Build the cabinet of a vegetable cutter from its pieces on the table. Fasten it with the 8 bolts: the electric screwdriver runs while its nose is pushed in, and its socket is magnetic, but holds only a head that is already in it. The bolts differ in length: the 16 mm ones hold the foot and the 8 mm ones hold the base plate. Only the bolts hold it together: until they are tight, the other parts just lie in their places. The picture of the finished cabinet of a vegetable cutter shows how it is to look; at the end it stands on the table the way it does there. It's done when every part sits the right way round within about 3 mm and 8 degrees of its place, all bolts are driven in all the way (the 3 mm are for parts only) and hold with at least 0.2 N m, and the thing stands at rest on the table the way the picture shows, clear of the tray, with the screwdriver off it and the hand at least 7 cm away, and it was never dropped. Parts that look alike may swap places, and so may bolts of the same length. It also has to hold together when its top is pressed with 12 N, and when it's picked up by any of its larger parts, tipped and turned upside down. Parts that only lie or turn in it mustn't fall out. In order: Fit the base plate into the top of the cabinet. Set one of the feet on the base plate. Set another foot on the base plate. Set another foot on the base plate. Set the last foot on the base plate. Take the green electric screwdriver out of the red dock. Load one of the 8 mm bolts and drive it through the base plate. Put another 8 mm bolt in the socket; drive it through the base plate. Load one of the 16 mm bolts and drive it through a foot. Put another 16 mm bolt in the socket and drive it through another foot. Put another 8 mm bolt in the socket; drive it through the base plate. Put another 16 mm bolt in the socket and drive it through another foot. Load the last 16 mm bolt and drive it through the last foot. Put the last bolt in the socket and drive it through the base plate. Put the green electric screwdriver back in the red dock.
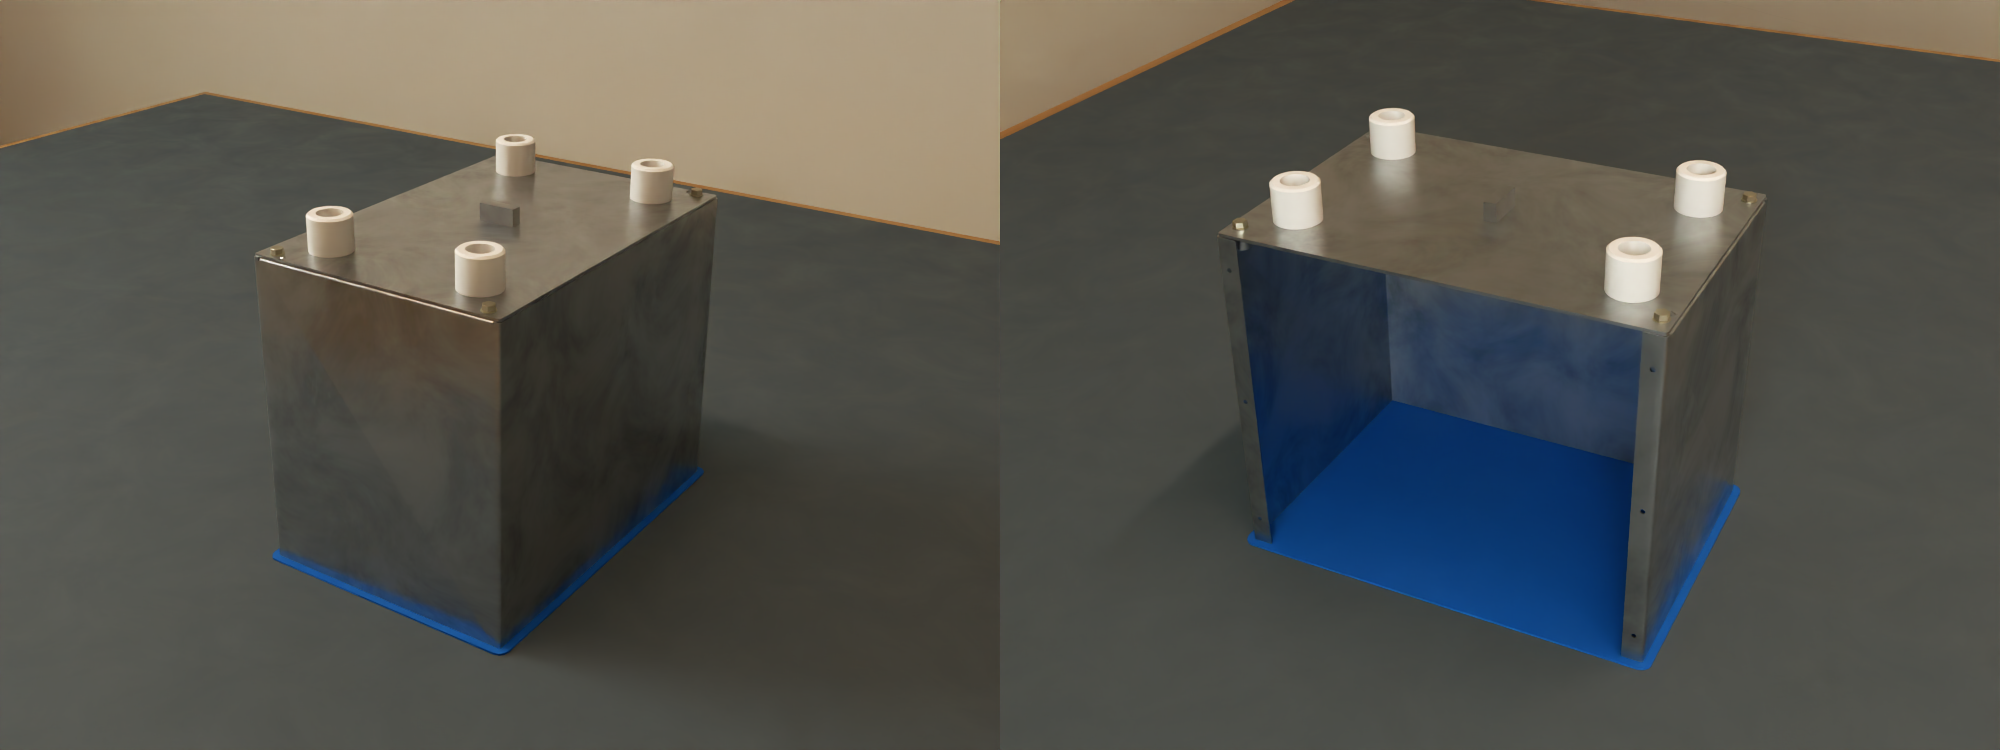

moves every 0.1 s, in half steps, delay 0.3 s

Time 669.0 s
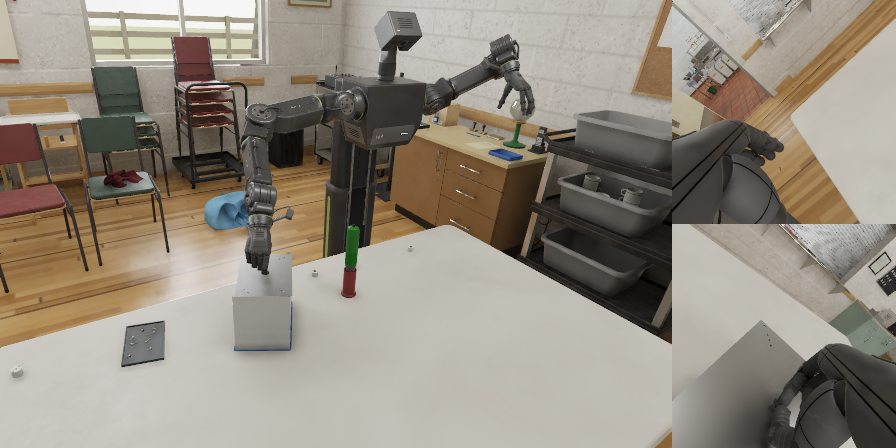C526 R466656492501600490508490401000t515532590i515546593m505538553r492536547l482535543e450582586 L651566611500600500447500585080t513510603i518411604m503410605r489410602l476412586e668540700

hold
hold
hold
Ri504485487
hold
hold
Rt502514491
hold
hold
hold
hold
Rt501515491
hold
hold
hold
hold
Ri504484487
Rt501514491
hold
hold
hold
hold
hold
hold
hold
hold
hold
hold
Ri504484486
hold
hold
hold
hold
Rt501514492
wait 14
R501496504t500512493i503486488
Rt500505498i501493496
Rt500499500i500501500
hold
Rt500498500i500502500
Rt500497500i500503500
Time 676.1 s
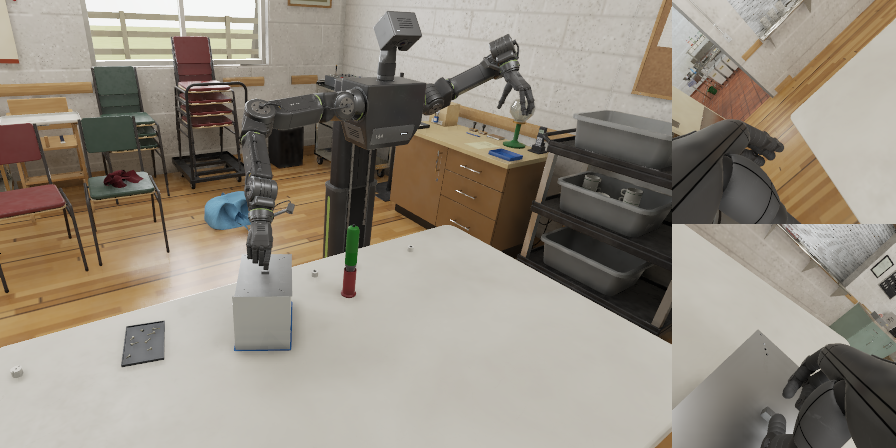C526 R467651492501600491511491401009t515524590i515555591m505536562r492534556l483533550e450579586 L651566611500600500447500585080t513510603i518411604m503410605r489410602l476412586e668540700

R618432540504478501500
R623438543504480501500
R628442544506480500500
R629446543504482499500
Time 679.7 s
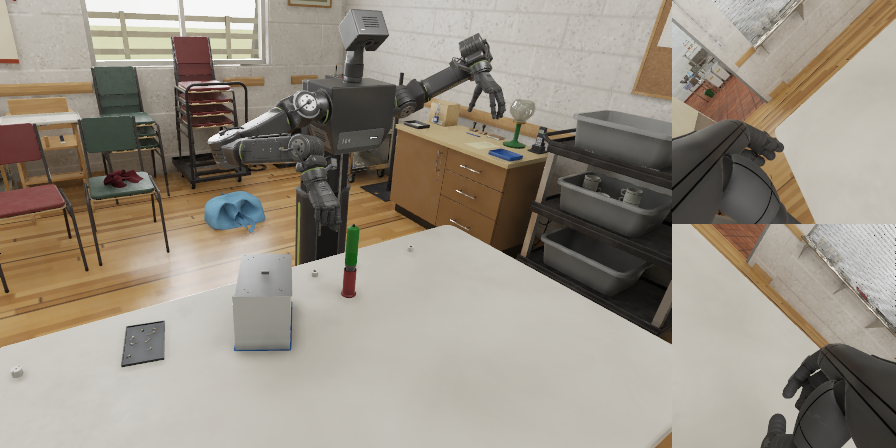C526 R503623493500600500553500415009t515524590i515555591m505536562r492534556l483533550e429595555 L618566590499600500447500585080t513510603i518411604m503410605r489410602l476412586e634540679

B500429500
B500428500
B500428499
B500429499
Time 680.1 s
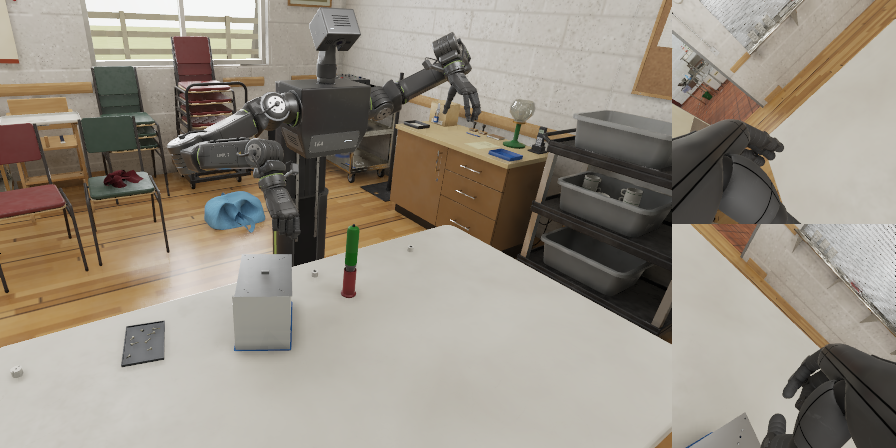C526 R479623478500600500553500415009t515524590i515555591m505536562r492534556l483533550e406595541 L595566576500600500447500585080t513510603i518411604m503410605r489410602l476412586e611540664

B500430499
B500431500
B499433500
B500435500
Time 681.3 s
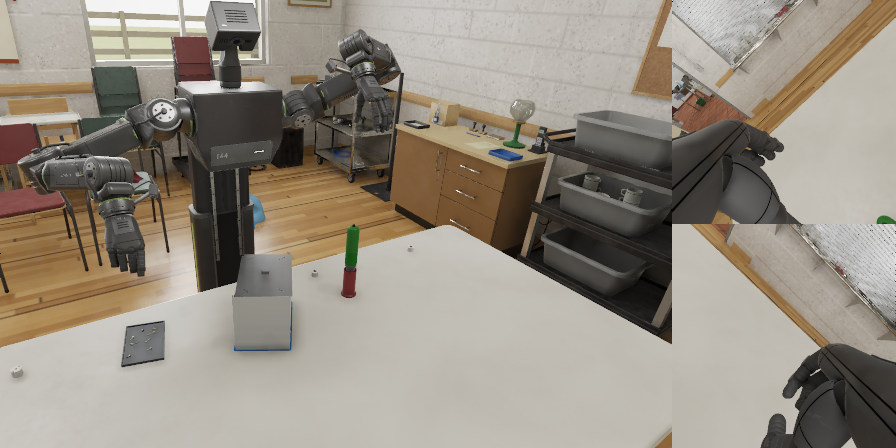C526 R409624436500600500552500415009t515524590i515555591m505536562r492534556l483533550e337595499 L526566532500600500447500585080t513510603i518411604m503410605r489410602l476412586e543540621

B500478500
B500483500
B500490500
hold
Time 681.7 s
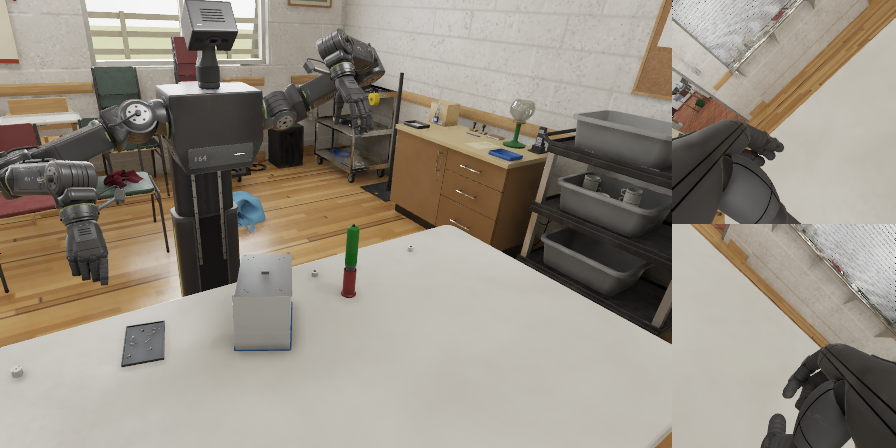C526 R398624429500600500552500415009t515524590i515555591m505536562r492534556l483533550e324595491 L514566525500600500447500585080t513510603i518411604m503410605r489410602l476412586e530541614

hold
hold
hold
hold
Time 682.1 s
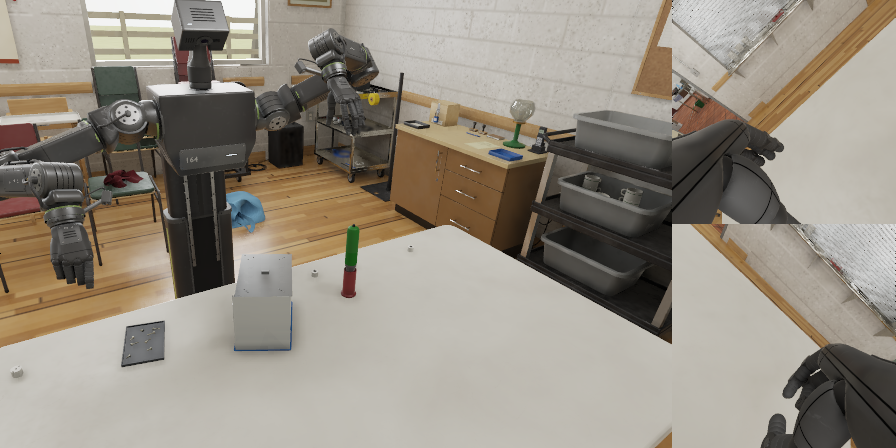C526 R393624426500600500553500415009t515524590i515555591m505536562r492534556l483533550e320595488 L509566522500600500447500585080t513510603i518411604m503410605r489410602l476412586e526541611

hold
hold
hold
hold
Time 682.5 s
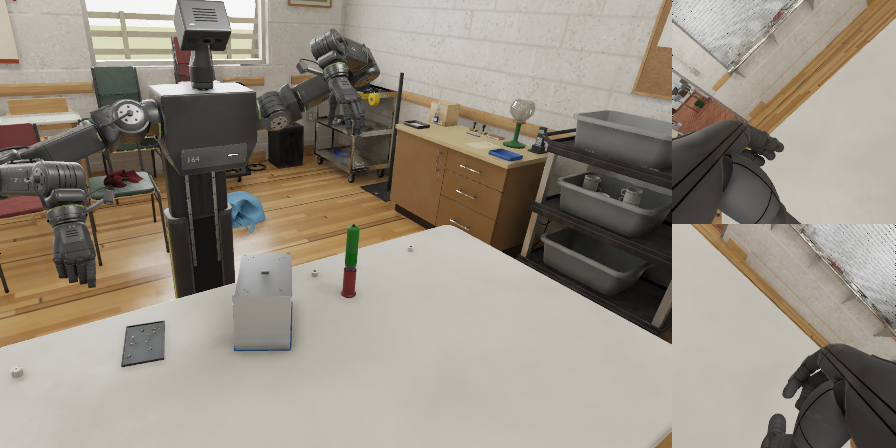C526 R394623426500600500552500415009t515524591i515555591m505536562r492534556l483533550e320595488 L510566523499600500447500585080t513510603i518411604m503410605r489410602l476412586e526540611

hold
hold
hold
hold
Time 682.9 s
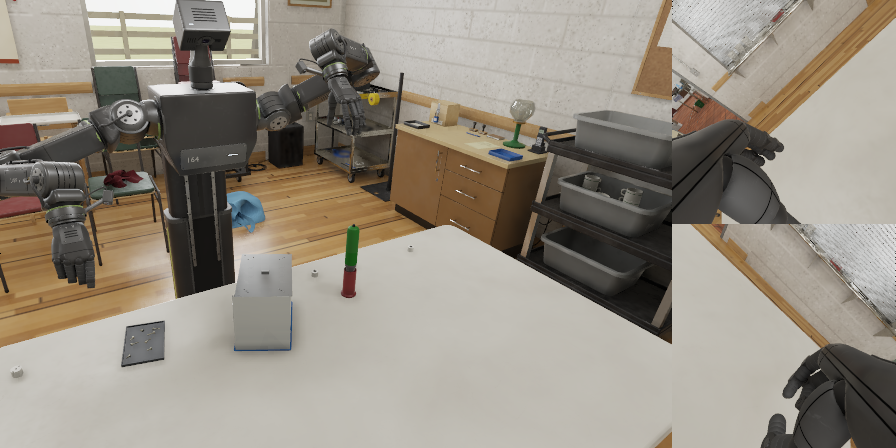C526 R393623426500600500552500415009t515524591i515555591m505536562r492534556l483533550e320595488 L510566523500600500447500585080t513510603i518411604m503410605r489410602l476412586e526540611

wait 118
Rt500499500i500500501
Rt500495505i499506507m500501507
Rt500484512i501518513m499507524
Rt500475513i501528511m499529539
Rt501474508i504526505m500548534
Rt499480502i503513501m501540520
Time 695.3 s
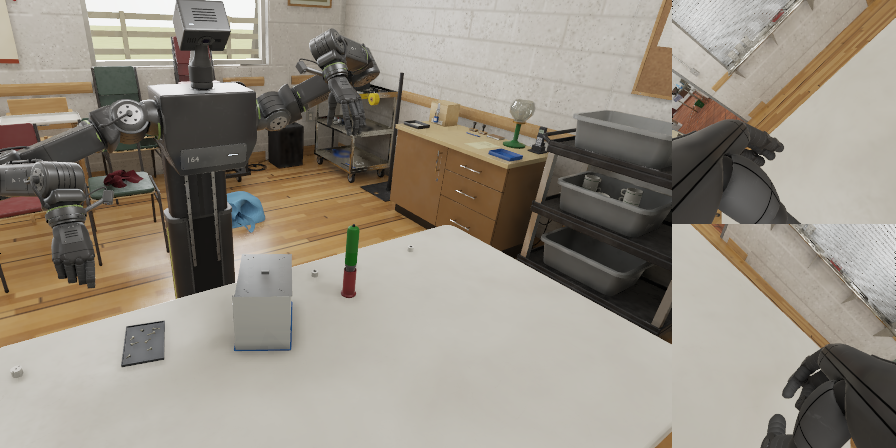C526 R393623426500600500552500415011t515523591i514557594m505536563r492534556l483533550e320595488 L510566523500600500447500585080t513510603i518411604m503410605r489410602l476412586e526540611

Rt498489499i504506499m501529504
hold
hold
Ri501503499
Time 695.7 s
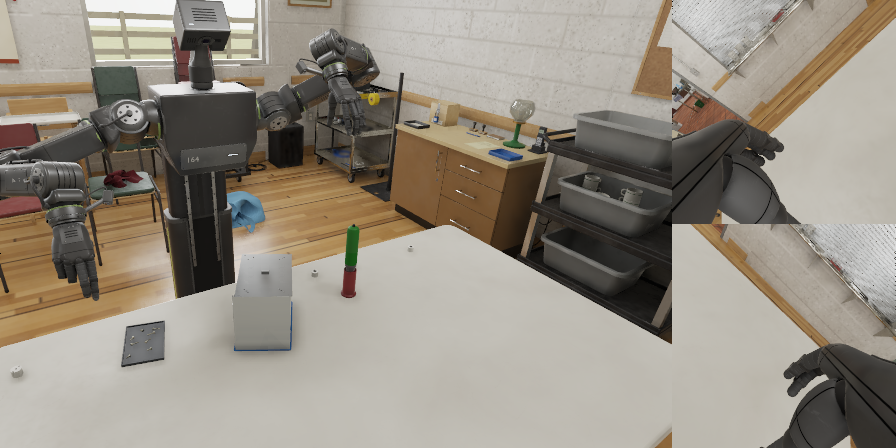C526 R393623426500600500552500415075t515495604i517587605m505577605r492534556l483533550e320595488 L510566523500600500447500585080t513510603i518411604m503410605r489410602l476412586e526540611

hold
hold
hold
hold
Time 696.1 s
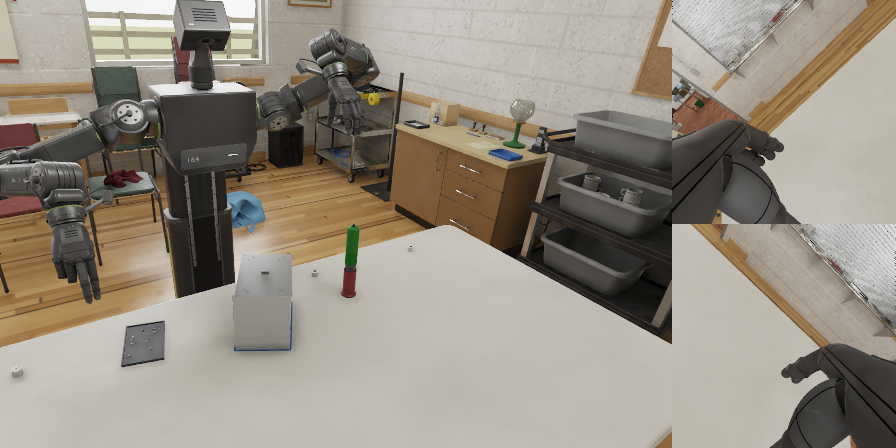C526 R393623426500600500552500415080t513490603i519586605m505589605r492534556l483533550e320595488 L510566523500600500447500585080t513510603i518411604m503410605r489410602l476412586e526540611

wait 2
Rt500508501i500496500m500496500
R501500504499498499500t500513501i500491500m500490500
R504502510497496494500t500515501i500489500m500487500
R510508518494492489500t499513500m500488500
R516514527491488483500t499513500i500491499m500488500
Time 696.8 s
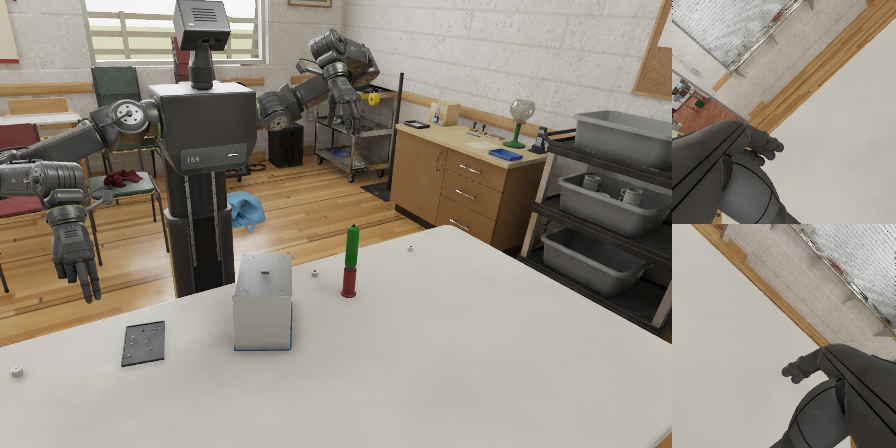C526 R393623426500600500552500415079t513494604i520585606m505587605r492534556l483533550e320595488 L510566523500600500447500585080t513510603i518411604m503410605r489410602l476412586e526540611

R524522538487482476500t500514500i500488500m500488500
R532528548486476469500t500507500i500487500m500488500
R539536558483472466500t500504500i500488500m500489500
R543540562483472463500t500503500i500495500m500495500
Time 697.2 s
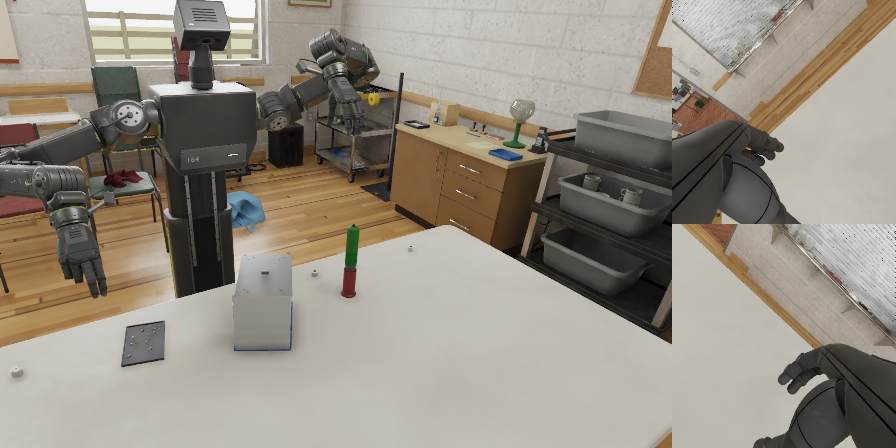C526 R395625428506600497556494418048t512511604i520572605m505571605r492534556l483533550e318594490 L510566522499600500447500585080t513510603i518411604m503410605r489410602l476412586e526540611

R546542565483472463500i500496500m500496500
R546544567483472463500t500501500i501500500m501500500
R549546570483470463500t501508498i500495499m500495499r500500499l500500499
R549546573484470462500t501517495i499490498m500491497r500500497l500500498
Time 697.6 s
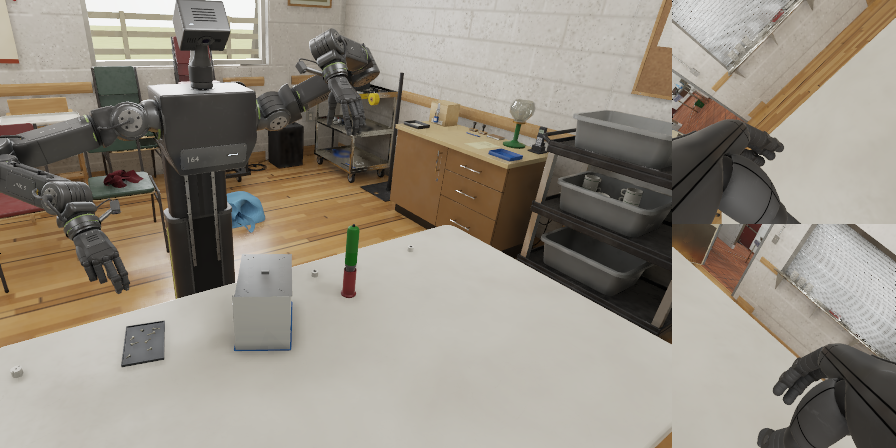C526 R402631437525596489565475428030t513518605i520560605m505560605r492534556l483533550e312590496 L510566523500600500447500585080t513510603i518411604m503410605r489410602l476412586e526540611

R550546575484470462500t502521493i498489497m499489496
R549546573483472463500t499495502i500503501m500503501r500500501l500500501
R549546570483472463500r500500502
R549546567483472463500
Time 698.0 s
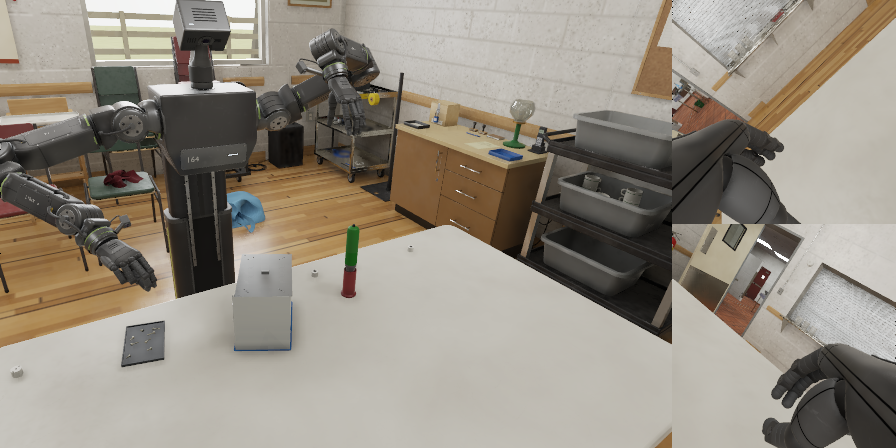C526 R411638447547587486568455443011t513529602i519553604m505553603r492534554l482533549e310592499 L510566523499600500447500585080t513510603i518411604m503410605r489410602l476412586e526540611

R549544565483472463500t500494501
R550544563483472463500
R549542559483472466500
R549538556483472466500
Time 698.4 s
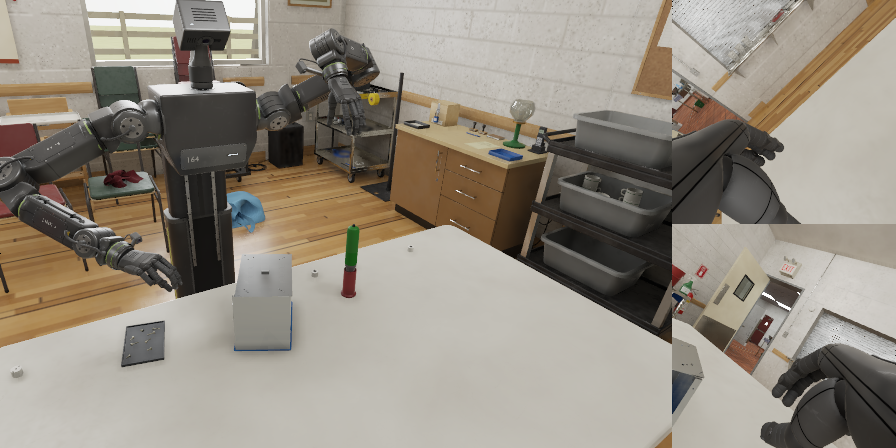C526 R419645457563576487566438457023t512522605i520557605m505558605r492534555l482533550e312605503 L510566523500600500447500585080t513510603i518411604m503410605r489410602l476412586e526540611

R546534551483472466500
R543530545483472463500
R539528538483472463500
R536524532484472465500
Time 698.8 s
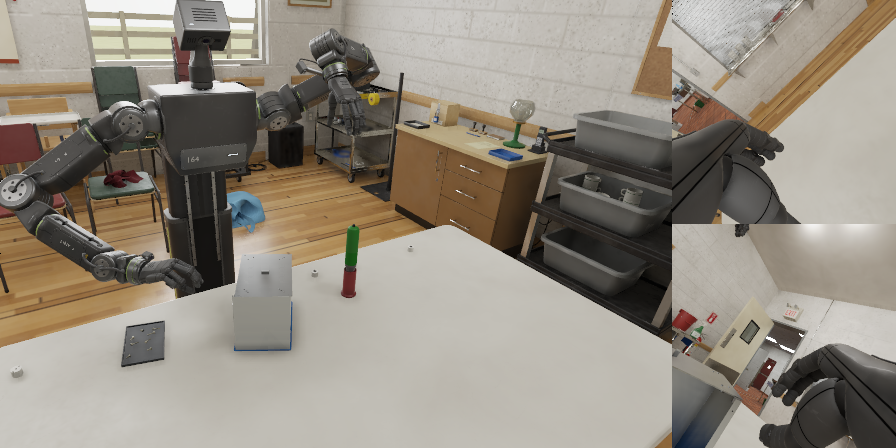C526 R429652468581558492555420476025t513520605i520558605m505558605r492534555l482533550e318615504 L510566523500600500447500585080t513510603i518411604m503410605r489410602l476412586e526540611

R533520524484472468500
R533514518486476472500
R531508511489482480500
R530504510493488487500
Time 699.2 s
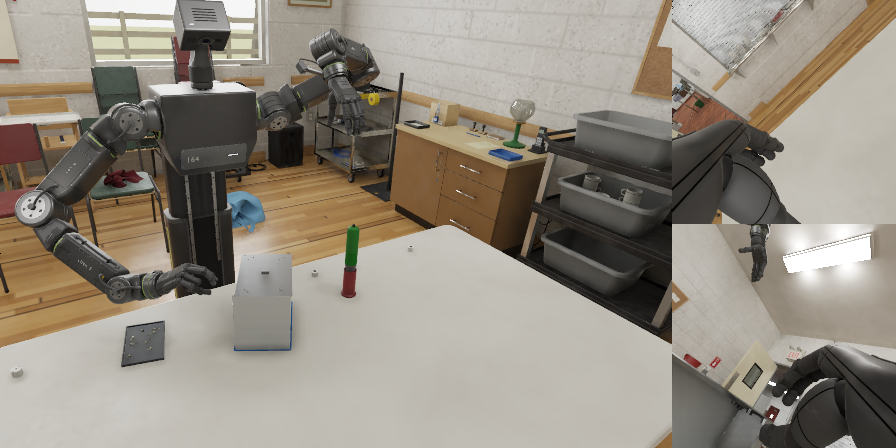C526 R436656474592540501540409492025t513520605i520558605m505558605r492534555l482533550e327625503 L510566523500600500447500585080t513510603i518411604m503410605r489410602l476412586e526540611

R523500505496494493500
R514500503
hold
hold
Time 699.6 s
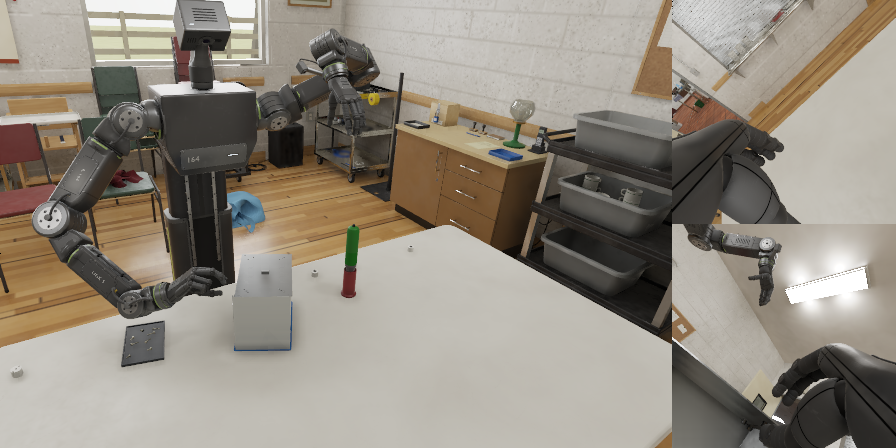C526 R441657476595529508529404502025t513520605i520558605m505558605r492534555l482533550e337630501 L510566523500600500447500585080t513510603i518411604m503410605r489410602l476412586e526540611

hold
hold
hold
R499498501
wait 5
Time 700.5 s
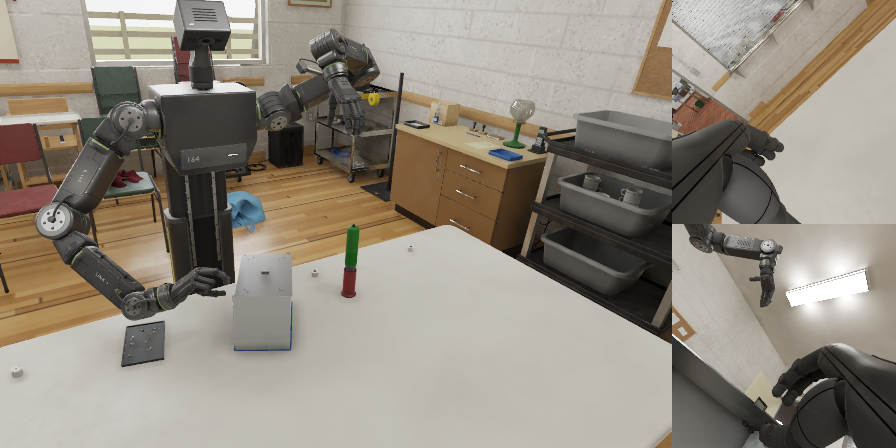C526 R443657476596528508528404502025t513520605i520558605m505558605r492534555l482533550e339631501 L510566523499600500447500585080t513510603i518411604m503410605r489410602l476412586e526540611

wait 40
R500498503
R506498503
R510498504
R521498504
R530498504
R534496503
R531496503
R527498504
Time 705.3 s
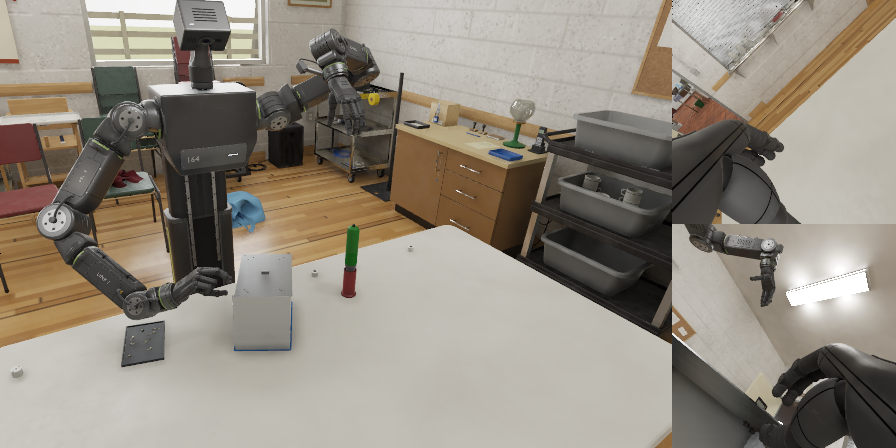C526 R444657477596528508528404502025t513520605i520558605m505558605r492534555l482533550e340632501 L510566523500600500447500585080t513510603i518411604m503410605r489410602l476412586e526540611

R521498504
R514498503
R509498503
hold
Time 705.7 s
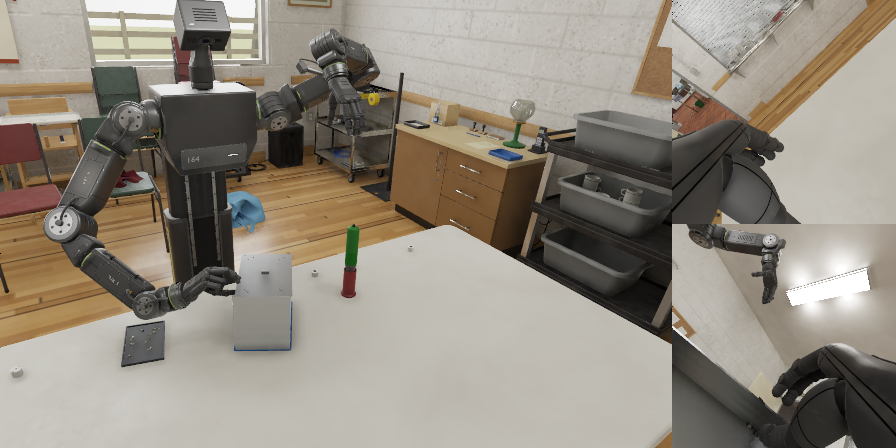C526 R450657477596528509528404502025t513520605i520558605m505558605r492534555l482533550e344633500 L510566523499600500447500585080t513510603i518411604m503410605r489410602l476412586e526540611

R501498501
hold
Rt500506500i500495500m500495500
hold
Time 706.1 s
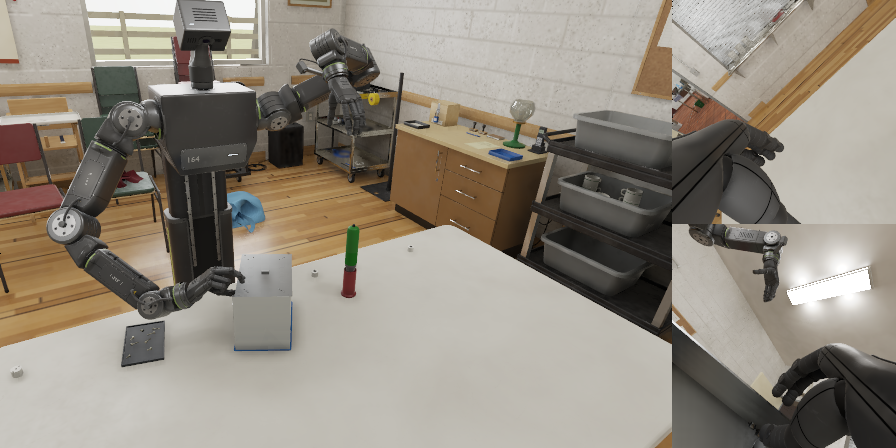C526 R452657477596528508528404502025t513520605i520558605m505558605r492534555l482533550e345634500 L510566523499600500447500585080t513510603i518411604m503410605r489410602l476412586e526540611

Ri500495500m500495500
Rt500505500i500494500m500495500
Rt500504500i500495500m500495500
Rt500504500i500494500m500495500
Rt500505500i500494500m500495500
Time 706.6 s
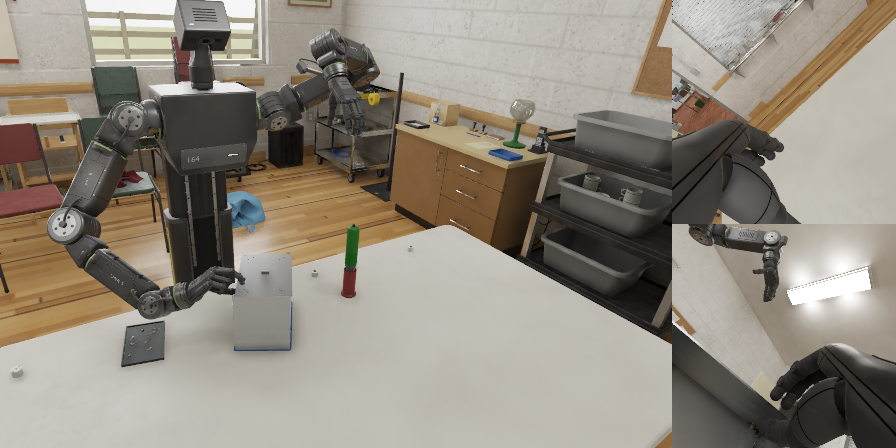C526 R452656477596528508528404502016t513525605i520554605m505554605r492534555l482533550e346634500 L510566523499600500447500585080t513510603i518411604m503410605r489410602l476412586e526540611

Rt500505500i500494500m500495500
Rt500505500i500495500m500495500
Rt500502499i500498499m500499499
Rt501508497i499496498m500498498r500500499l500500499
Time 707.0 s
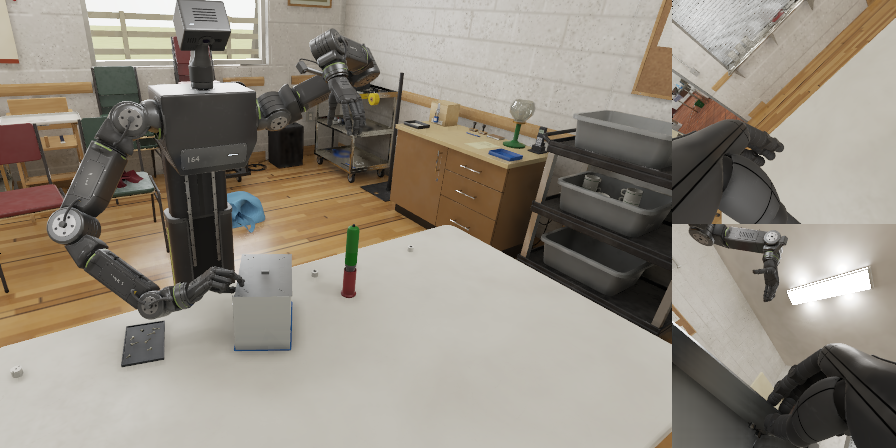C526 R452656477596528508528404502004t513530605i520547606m505548605r492534555l482533550e346634500 L510566523499600500447500585080t513510603i518411604m503410605r489410602l476412586e526540611

Rt501515494i498493497m499495497r500500497l500500498
Rt502518492i498492496m499494496
Rm499494497l501500498
Rt502518493i498492497r500500498l501500498
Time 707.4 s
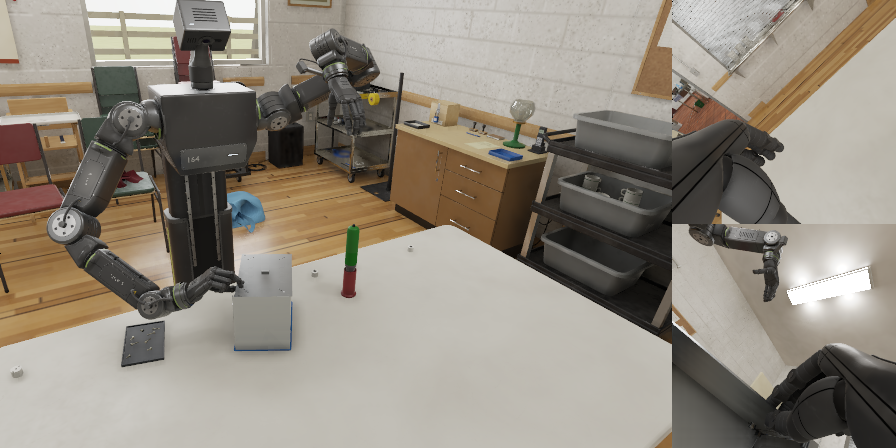C526 R452656477596528508528404502000t513532605i520544605m505544604r492534555l482533550e346634500 L510566523499600500447500585080t513510603i518411604m503410605r489410602l476412586e526540611

Rt502517493r500500498
Rr500500498l500500498
Rr500500498l500500498
Rr500500498
Ri497492496r500500498l500500498
Rr500501498
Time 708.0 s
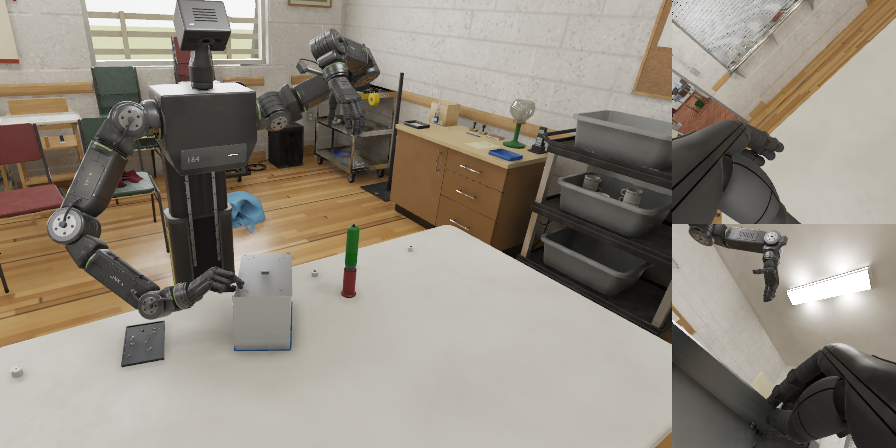C526 R452657477596528508528404502000t513533604i520543605m504543604r492534550l483533546e346634500 L510566523499600500447500585080t513510603i518411604m503410605r489410602l476412586e526540611

Rl500501499
hold
Rt501517493r499501499
Rl500501499
hold
Rr500501499
hold
Ri499492497
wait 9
R499496501
hold
hold
hold
hold
hold
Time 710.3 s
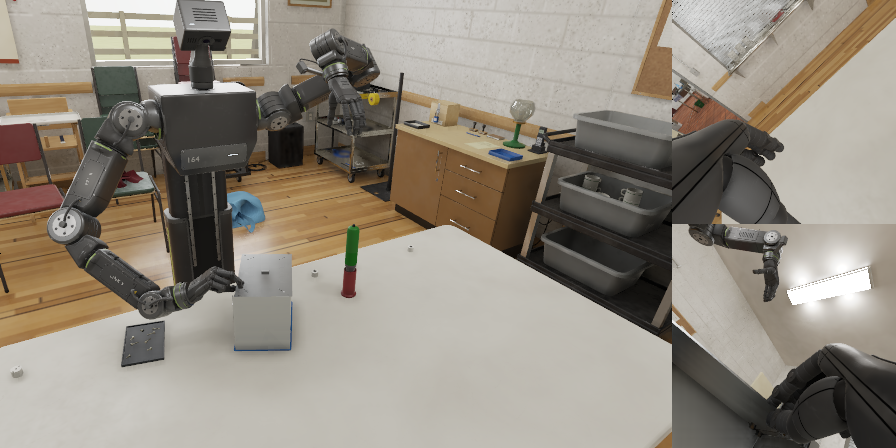C526 R452656477596528508528404502000t512533604i520543605m504543604r492536547l482535543e346634500 L510566523499600500447500585080t513510603i518411604m503410605r489410602l476412586e526540611

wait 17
Rt501518493
R499496501
R497496500
Rt501518492
R497496500t501519492
hold
Rt501518492
hold
hold
hold
hold
hold
hold
hold
hold
hold
hold
hold
Rm501497499
hold
hold
hold
Rm499498499
hold
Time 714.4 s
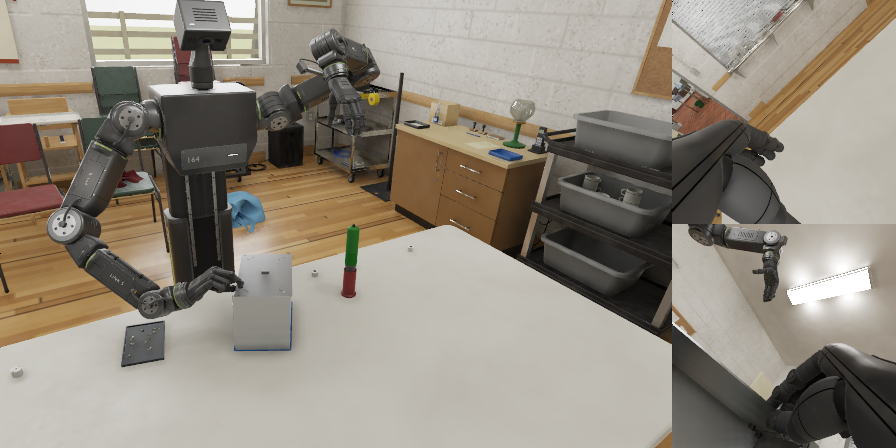C526 R452656477596528508528404502000t512532604i520542605m505542603r492536547l482535543e345634500 L510566523499600500447500585080t513510603i518411604m503410605r489410602l476412586e526540611

hold
Rm500497498
hold
R497496503
R497494503
hold
R497494500
Rt501519492
Rm499498499
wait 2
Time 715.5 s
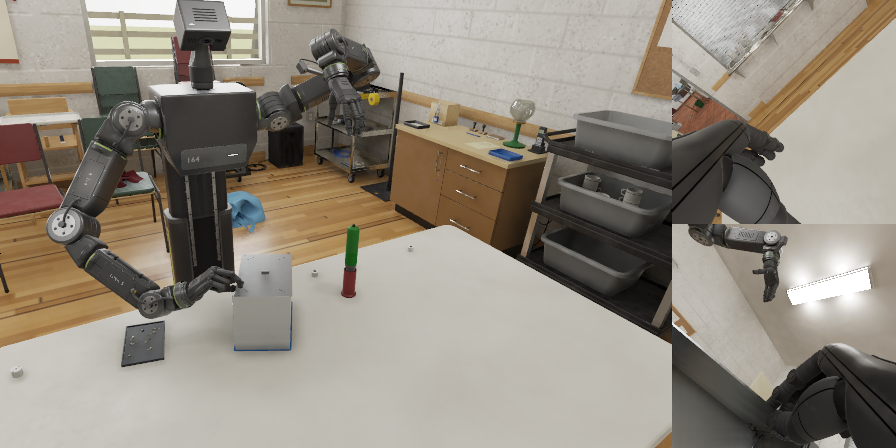C526 R452656477595528508528404502000t512532604i520541605m505542603r492536547l482535543e345634500 L510567522499600500447500585080t513510603i518411604m503410605r489410602l476412586e526540611

hold
hold
hold
hold
Ri498494497
hold
hold
Ri499495498
hold
hold
Rt500520492
hold
hold
hold
hold
hold
hold
hold
hold
hold
hold
hold
hold
hold
hold
hold
Rt500521491
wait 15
Rm500499500
hold
hold
hold
hold
Ri498496498
hold
hold
hold
Ri500496499
hold
hold
Ri499496498
hold
